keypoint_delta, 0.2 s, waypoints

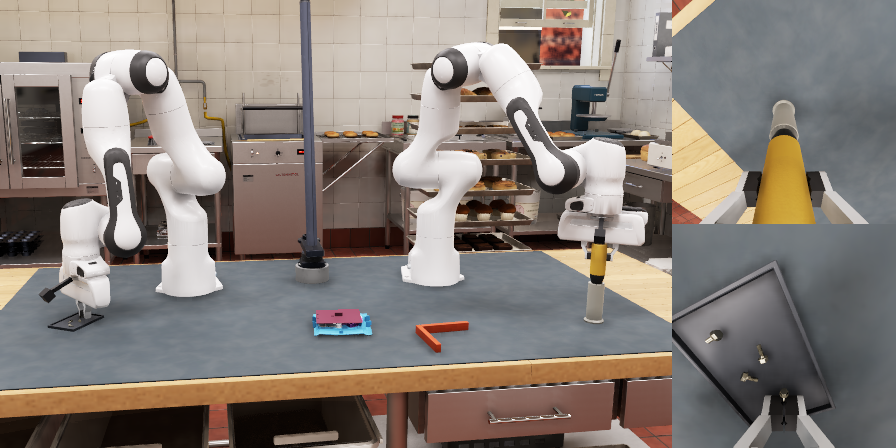R -630 597 1775, 0 100 0, -71 0 71, 2. L 650 440 1766, -1 100 0, -93 0 36, 37. Camera 612, 0 20 98, 100 0 0

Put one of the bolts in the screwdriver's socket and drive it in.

R500500500497500503503500497 L500500500510500496491499503
